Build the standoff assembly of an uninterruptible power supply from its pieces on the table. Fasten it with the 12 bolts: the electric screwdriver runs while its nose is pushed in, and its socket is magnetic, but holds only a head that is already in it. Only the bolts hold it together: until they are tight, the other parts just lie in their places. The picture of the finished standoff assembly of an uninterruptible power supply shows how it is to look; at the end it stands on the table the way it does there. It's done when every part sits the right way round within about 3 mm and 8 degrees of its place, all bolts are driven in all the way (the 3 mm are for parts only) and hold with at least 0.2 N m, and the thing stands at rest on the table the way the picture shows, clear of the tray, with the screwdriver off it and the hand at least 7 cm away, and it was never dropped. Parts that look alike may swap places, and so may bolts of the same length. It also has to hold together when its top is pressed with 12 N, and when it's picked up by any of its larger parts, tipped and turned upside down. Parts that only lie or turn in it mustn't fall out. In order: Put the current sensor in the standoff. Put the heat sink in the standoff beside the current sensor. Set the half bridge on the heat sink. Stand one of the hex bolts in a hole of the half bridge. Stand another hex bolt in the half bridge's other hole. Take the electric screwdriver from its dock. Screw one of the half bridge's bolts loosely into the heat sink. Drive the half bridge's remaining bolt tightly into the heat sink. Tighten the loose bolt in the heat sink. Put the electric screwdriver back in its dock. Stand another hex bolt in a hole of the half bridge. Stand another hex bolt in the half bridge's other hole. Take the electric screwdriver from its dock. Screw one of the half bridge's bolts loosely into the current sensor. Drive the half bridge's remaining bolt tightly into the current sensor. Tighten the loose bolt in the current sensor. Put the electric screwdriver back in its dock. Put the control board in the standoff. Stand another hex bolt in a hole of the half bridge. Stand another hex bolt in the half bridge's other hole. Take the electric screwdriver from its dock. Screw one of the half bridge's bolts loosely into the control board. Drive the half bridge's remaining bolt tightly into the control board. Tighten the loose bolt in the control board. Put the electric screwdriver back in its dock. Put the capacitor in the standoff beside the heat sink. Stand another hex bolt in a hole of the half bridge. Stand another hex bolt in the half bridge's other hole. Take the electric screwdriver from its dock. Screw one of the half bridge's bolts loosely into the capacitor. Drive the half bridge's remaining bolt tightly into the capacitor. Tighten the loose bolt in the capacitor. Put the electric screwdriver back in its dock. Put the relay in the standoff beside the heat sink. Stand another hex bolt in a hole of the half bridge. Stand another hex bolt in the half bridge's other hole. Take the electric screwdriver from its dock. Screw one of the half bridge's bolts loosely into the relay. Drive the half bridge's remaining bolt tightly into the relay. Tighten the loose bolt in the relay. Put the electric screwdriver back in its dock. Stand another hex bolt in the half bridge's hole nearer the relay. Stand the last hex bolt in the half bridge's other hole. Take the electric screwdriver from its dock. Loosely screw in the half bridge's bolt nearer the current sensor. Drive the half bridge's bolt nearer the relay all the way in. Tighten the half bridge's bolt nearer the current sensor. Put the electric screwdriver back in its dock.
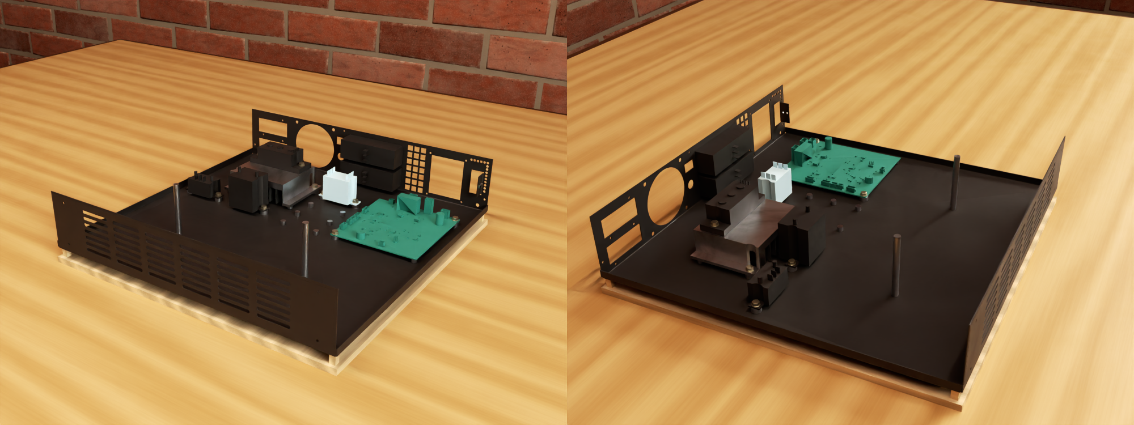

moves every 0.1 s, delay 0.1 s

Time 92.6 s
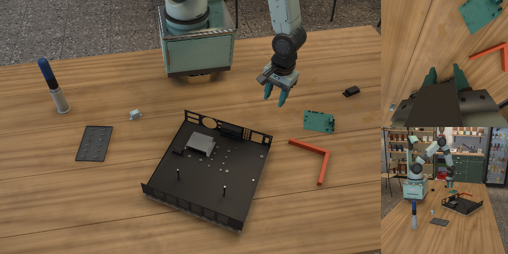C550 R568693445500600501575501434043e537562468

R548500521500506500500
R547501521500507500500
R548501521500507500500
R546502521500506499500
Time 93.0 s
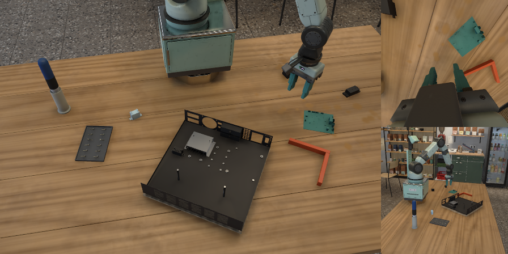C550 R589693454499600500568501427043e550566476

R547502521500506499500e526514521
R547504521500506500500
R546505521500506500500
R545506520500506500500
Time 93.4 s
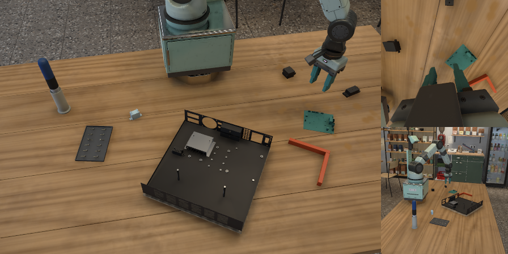C550 R610695464499600500561501421043e561572485

R547508521500506499500
R545509520500507499500
R544510521500506500500
R544512521499506500500
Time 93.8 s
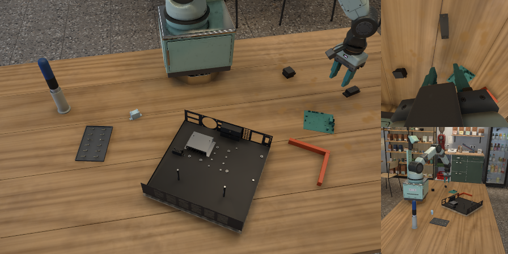C550 R630698473499600501553501415043e571583492

R545514521500506499500
R540519518500505499500
R530525514500504500500
R518525508
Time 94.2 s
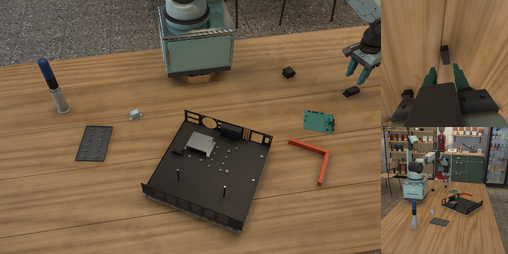C550 R648705481499600500546501411043e581601498

R508521502500501499500
R502513500
R500505500
hold
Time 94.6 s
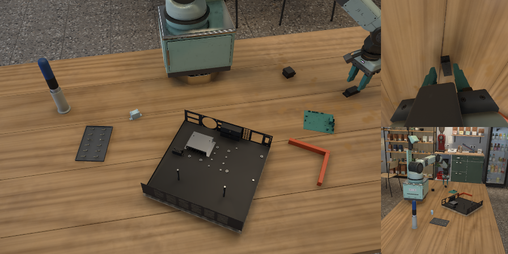C550 R651713483499600500544501410043e583612499

hold
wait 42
R499502499500500500494
R498506496
R496510494500501500500
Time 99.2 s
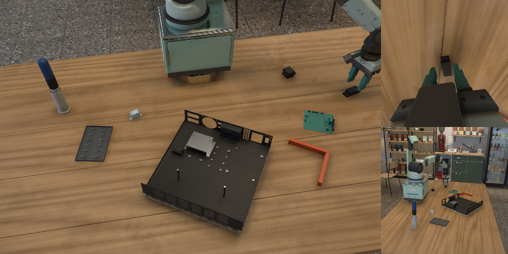C550 R651713483499600500544500410043e583612499

R496512495
R498512497
R499511499
R500507500500500500493
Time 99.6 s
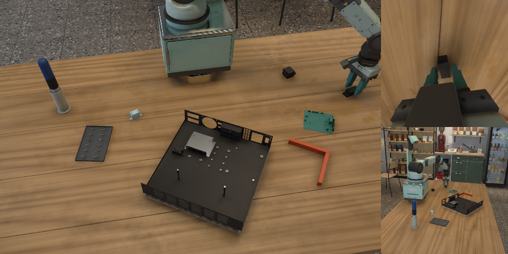C550 R650718481499600500543500410037e583615497

R500503500
R500501500500500500493
hold
R500500500500500500493
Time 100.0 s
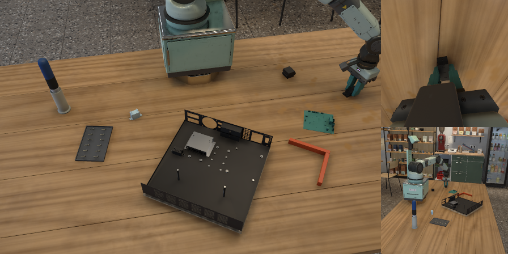C550 R650720481499600500543501410023e584617497

R500500500
R500500500500500500493
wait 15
R500497500
R500492500
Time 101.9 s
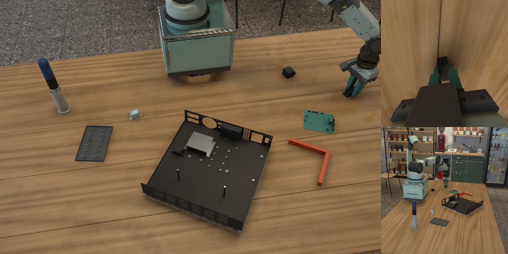C550 R650720480499600500543501410023e584617497

R496484498500501500500
R490475496500502500500
R479473491500504500500
R466479486500506500500e487456496
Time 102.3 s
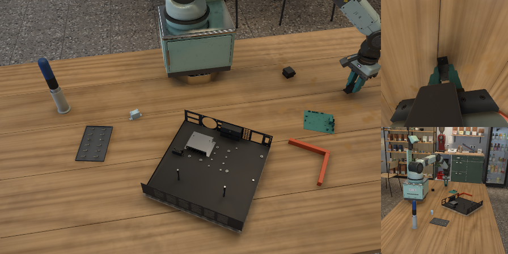C550 R647713480500600500542500409023e582609497

R457486482500507501500
R453488480500508501500
R453490480500508500500
R453492480500508500500
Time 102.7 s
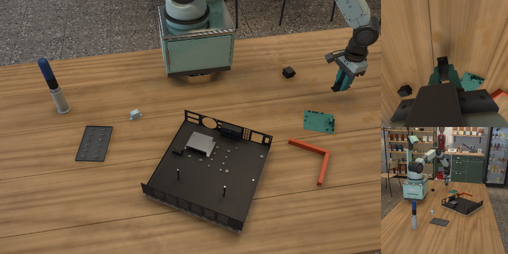C550 R630706472500600500532500405023e576590493

R454493480500508501500
R454493480500507501500
R453493479500507501500
R454494480500508500500
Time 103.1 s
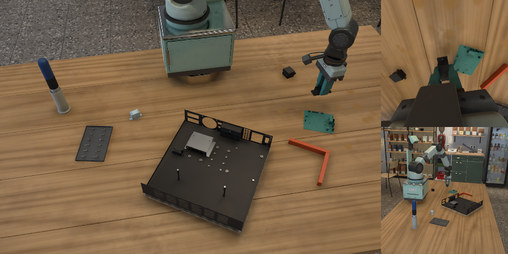C550 R609703463500600500521500402023e567578487

R454495481500508500500
R453495481500508501500
R454495481500508501500
R453496480500508500500e478488484
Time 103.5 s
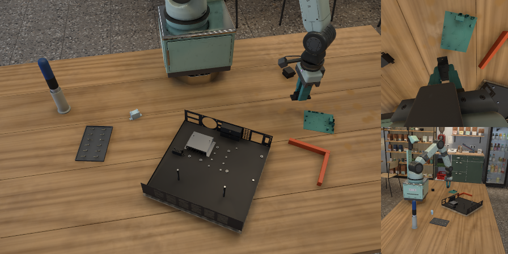C550 R589700455500600500509500400023e557570480

R453496479500508500500
R455496480500508500500
R454497480500508501500
R454497480500508501500
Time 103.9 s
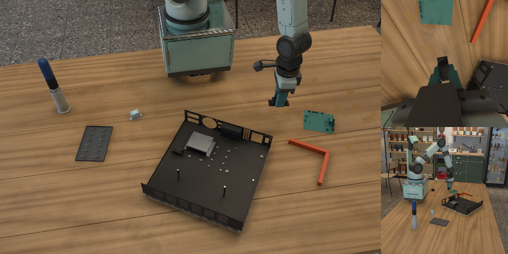C550 R568698446500600500496500400023e546565472

R454497480500508500500
R455497480500508500500
R454497481500508500500
R454498481500507500500
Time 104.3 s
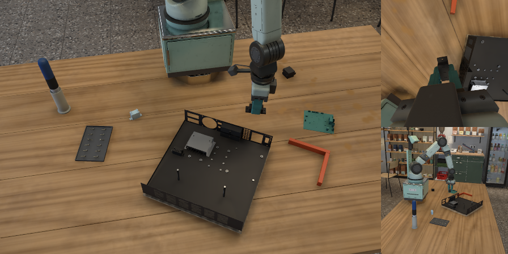C550 R548697437500600500484500401023e533563464

R452500480500507500500
R452501479500508501500
R454502480500508501500
R453502480500508500500
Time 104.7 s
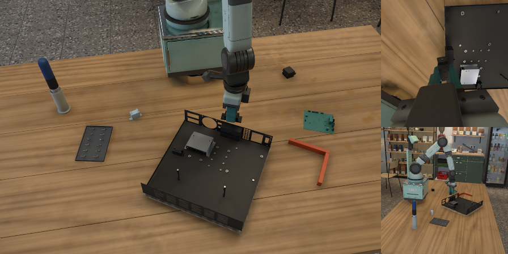C550 R528697428500600500473500404023e519562457

R459506482500507500500
R466513485500506500500
R475517489500505501500
R488517495
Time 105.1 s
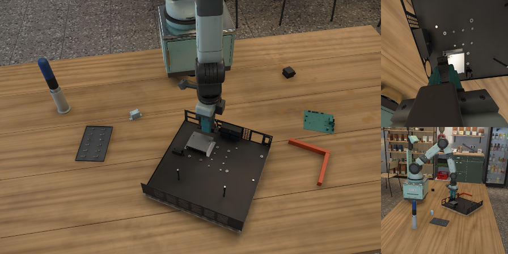C550 R511699421500600501464501407023e506565450

R497513498
R500507500
hold
R500500500
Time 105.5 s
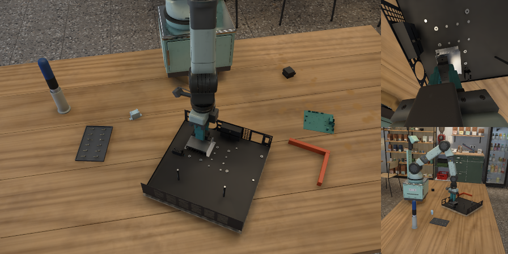C550 R506706419499600501460500408023e505570446

hold
hold
R500499500500500499500
hold
hold
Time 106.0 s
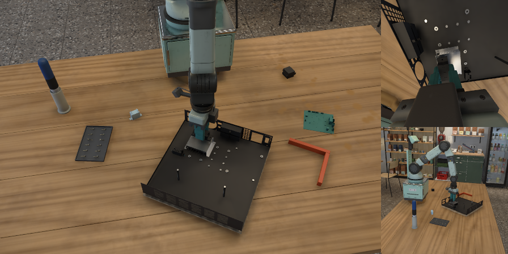C550 R506705419500600501460501408023e504570446

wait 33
R500501500
R500503500
R500504500499500500500
R500505500
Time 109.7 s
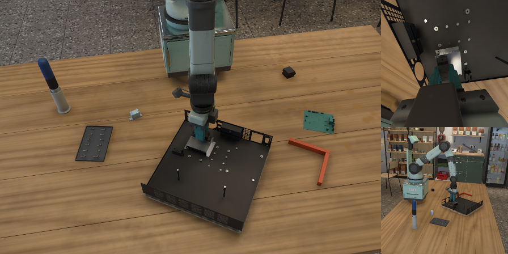C550 R506706419500600501461501408023e504570445

R500505500
R500504500
R500503500
R500504500
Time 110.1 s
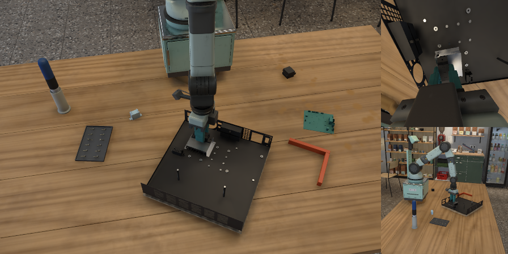C550 R506708419500600500461500408023e504572444

R500504500
R500500500
hold
hold
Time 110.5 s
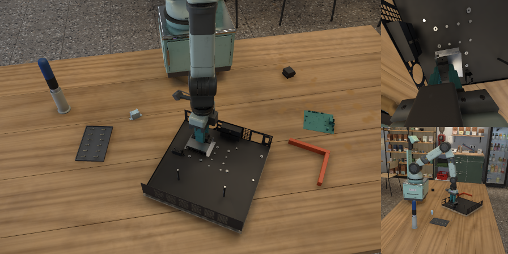C550 R506709419500600500461500408023e504572444

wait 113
R500499500
hold
R500499501
hold
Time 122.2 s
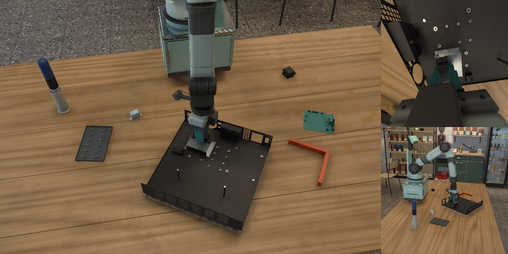C550 R506708419500600500461500408023e504572444

hold
hold
R499500500
hold
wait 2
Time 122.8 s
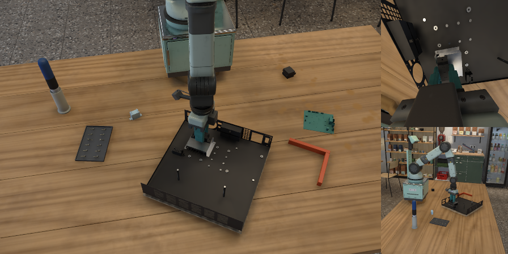C550 R506708419500600500461500408023e504572444

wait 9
R500501500
R500502500
R500502500
R500502500
R500502500
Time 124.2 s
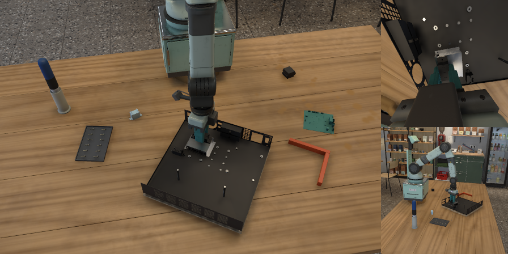C550 R506709419500600500460500408023e504572444

R500503500
hold
R500500500
hold
hold
